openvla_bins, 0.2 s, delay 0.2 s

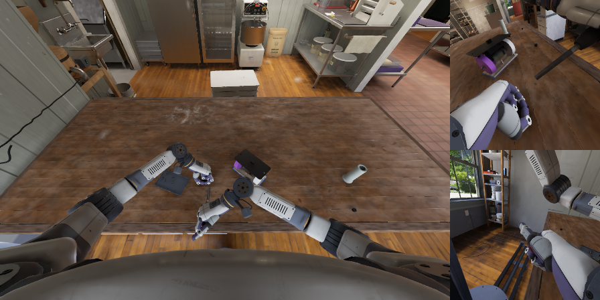R -70 304 544, -20 94 27, -96 -13 -26, 0, tips 66 95 80, 22 46 79, 5 37 68, -11 36 66, -29 46 73. L -103 173 757, 3 85 52, -100 7 -6, 0, tips 18 -41 105, 19 -53 107, 7 -45 63, -10 -43 56, -22 -42 51. Base. Head 0 52. Camera 698, 0 -61 -79

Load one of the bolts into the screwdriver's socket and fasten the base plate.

127 129 141 130 124 126 0 128 128 128 128 128 128 128 128 128 128 128 128 128 128 128 128 128 128 128 128 128 0 128 128 128 128 128 128 128 128 128 128 128 128 128 128 128 128 128 128 128 128
